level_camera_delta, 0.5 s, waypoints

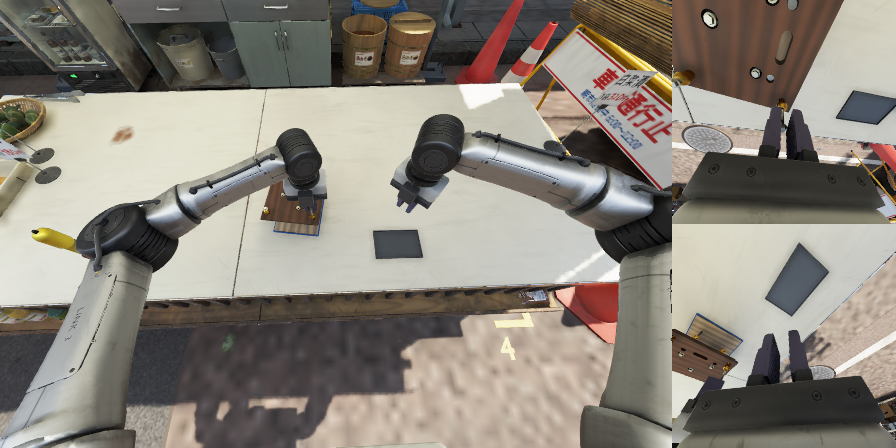R 170 446 286, 0 100 0, 74 0 -67, 15. L -68 500 319, 3 100 0, 100 -3 5, 11. Base. Head -2 63. Camera 675, 0 89 45, 100 0 0

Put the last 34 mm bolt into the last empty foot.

R501499500 L500504500500500500497 B500500500
